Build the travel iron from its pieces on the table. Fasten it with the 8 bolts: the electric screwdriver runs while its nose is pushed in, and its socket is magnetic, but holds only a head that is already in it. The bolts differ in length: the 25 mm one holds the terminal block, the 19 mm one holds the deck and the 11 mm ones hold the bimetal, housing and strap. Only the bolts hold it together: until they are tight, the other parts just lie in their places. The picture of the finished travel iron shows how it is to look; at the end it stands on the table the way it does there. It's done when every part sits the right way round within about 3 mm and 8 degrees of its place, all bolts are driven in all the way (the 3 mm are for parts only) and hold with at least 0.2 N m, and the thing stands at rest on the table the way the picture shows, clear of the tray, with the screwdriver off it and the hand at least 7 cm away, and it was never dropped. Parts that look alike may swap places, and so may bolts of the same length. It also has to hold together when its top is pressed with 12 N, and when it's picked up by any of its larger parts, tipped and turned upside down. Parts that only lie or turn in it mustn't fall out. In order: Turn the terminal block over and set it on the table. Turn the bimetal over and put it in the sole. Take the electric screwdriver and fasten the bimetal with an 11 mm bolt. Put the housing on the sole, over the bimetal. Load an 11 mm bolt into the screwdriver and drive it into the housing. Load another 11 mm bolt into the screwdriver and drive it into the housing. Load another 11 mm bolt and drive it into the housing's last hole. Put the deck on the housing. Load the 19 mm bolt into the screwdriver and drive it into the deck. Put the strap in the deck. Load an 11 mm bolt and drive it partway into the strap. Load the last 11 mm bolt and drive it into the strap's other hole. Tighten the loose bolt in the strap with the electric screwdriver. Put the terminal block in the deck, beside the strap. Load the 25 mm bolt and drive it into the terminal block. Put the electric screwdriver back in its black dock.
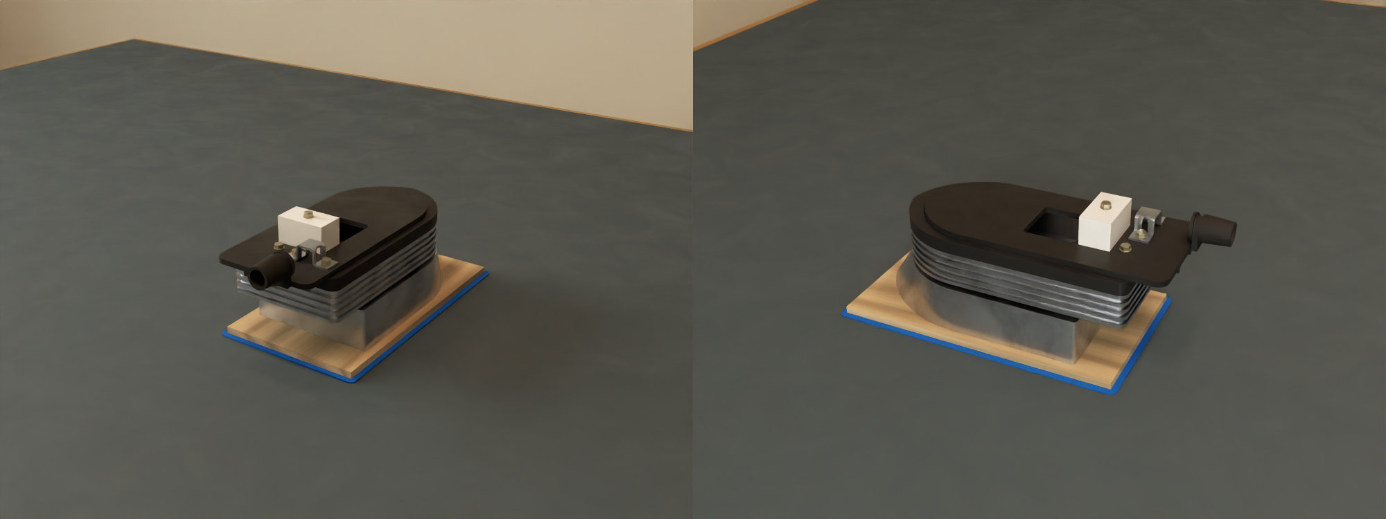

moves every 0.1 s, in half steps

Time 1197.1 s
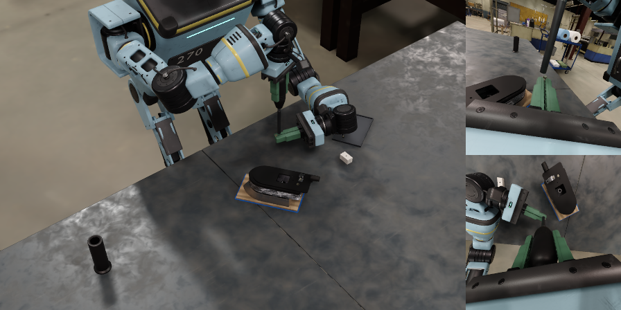C544 R517777603501600499443500418035e449750579 L515817603404508473473500596001e539827689

R492504503
R490506503
R490508503
R494508503 L500498500
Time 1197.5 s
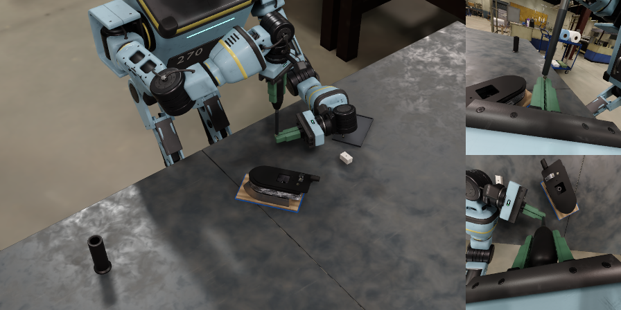C544 R516779603501600499443500418035e448751578 L514817603404508473473500596001e539827689

R498508502
R500508500
R500510500
R500512500
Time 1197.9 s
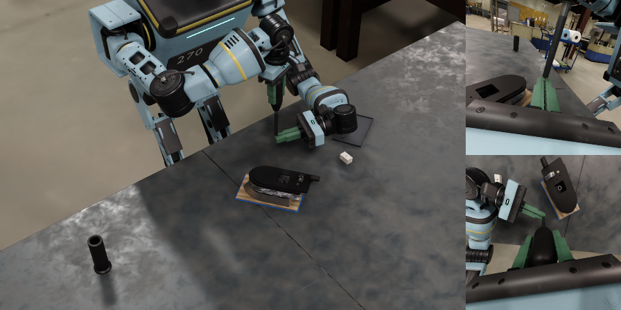C544 R515780604501600499443500418035e447753578 L515818603404508473473499596001e540827689

R500512500
R500510500
hold
R500504500
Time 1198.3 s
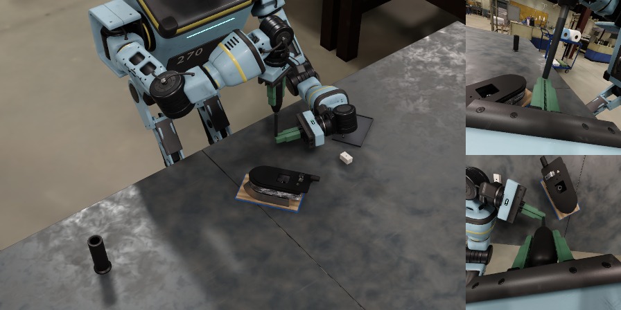C544 R515781604501600499443500418035e447753578 L515818603404509474473499596001e540827689

R500500500
R500496500
R500496500
hold
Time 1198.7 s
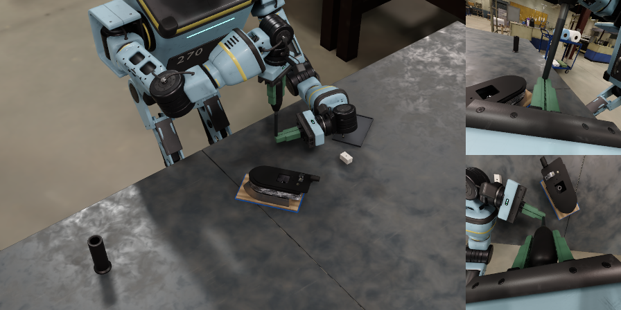C544 R515780604501600499443500418035e447753578 L515817603404508473473500596001e540827689

hold
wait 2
Re516546510
hold
hold
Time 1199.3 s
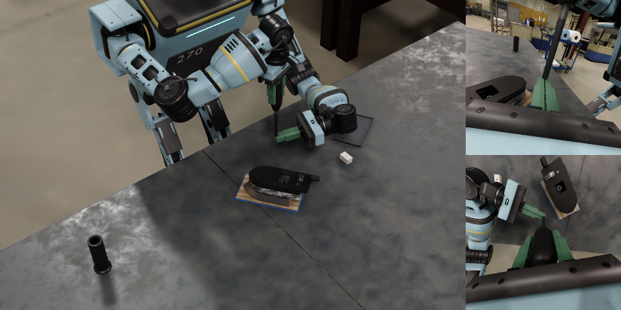C544 R515780604501600499443500418035e450758579 L515817603404508473473500596001e539826689

hold
hold
hold
hold
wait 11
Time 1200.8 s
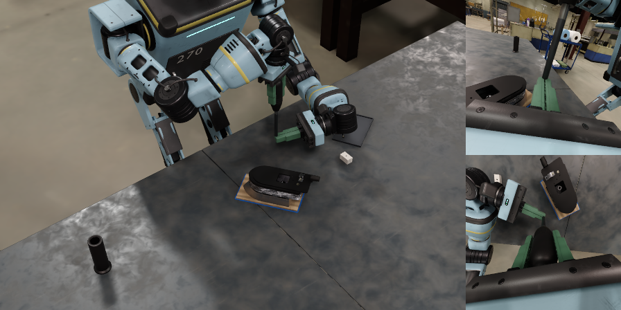C544 R515780604501600499443500418035e449758579 L515817603404508473473500596001e539826689

hold
hold
hold
hold
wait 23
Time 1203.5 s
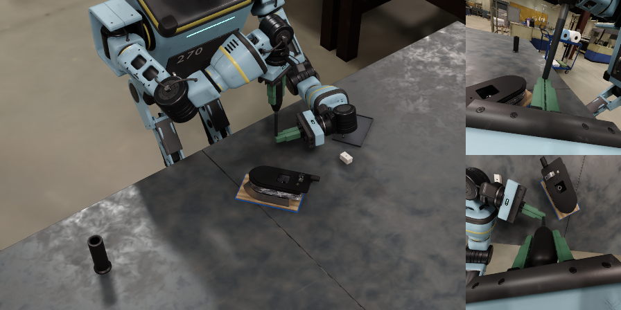C544 R515780604501600499443500418035e449758579 L515817603404508473473500596001e539826689

hold
hold
hold
hold
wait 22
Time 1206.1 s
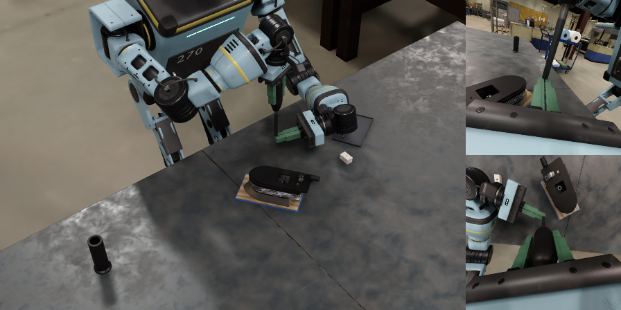C544 R515780604501600499443500418035e449758579 L515817603404508473473500596001e539826689

hold
hold
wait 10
L500500500500500500514
L500500500500500500511
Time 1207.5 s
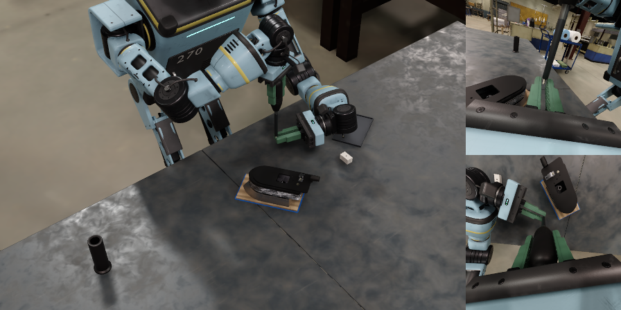C544 R515781604501600499443500418035e449758579 L515817603404508473473500596014e539826689

hold
hold
L500500502
R500496500e498490498 L506500503
R500492500 L513500504
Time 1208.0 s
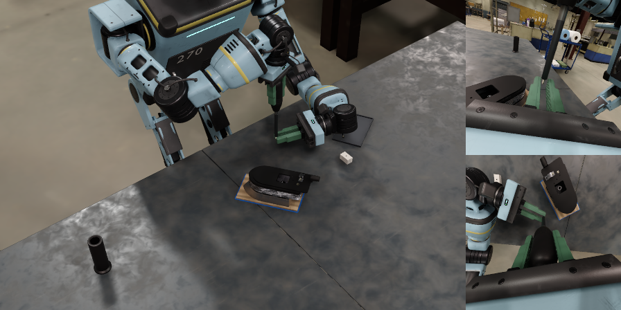C544 R515781604501600499443500418035e449758579 L515817604404508473473500596011e540826689

R505490493e498478498 L521500505497502496500
R512488484e498470500 L529500508493502493500
R526490466e500460502 L535502507488504486500
R538494450500498500500e505450507 L535508507481506476500
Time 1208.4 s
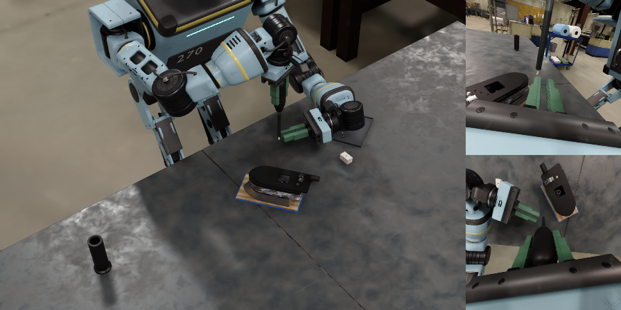C544 R518779600501600499443500418035e449751579 L521817605404513475475506597011e544824689

R548502435e512448514 L533514506471510466500
R555504428e523456523 L531512504464512459533
R551514432 L529518504464516457500e545474506
R541518444 L531516504464520457500
